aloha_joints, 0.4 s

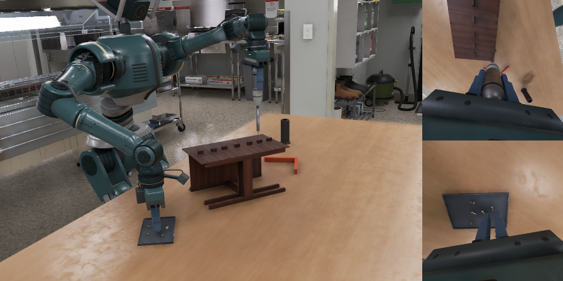R joints 77 65 -105 79 -90 63 -29, 459 -450 40, 0 0 -100, 70 -72 0, 11. L joints 108 17 -97 71 -73 95 -81, 531 72 337, 0 0 -100, -72 70 0, 34. Torso joints 407. Base. Camera 1140 -1267 595, -49 82 -29, 86 50 -5
[1.891, 0.298, -1.689, 1.238, -1.271, 1.651, -1.413, 0.31, 1.349, 1.129, -1.832, 1.378, -1.576, 1.098, -0.509, 0.10, 0.407, 0.000, 0.000, 0.000]

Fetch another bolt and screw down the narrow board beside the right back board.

[1.890, 0.302, -1.689, 1.247, -1.273, 1.648, -1.408, 0.00, 1.333, 1.121, -1.833, 1.359, -1.573, 1.082, -0.519, 0.10, 0.407, 0.000, 0.000, 0.000]
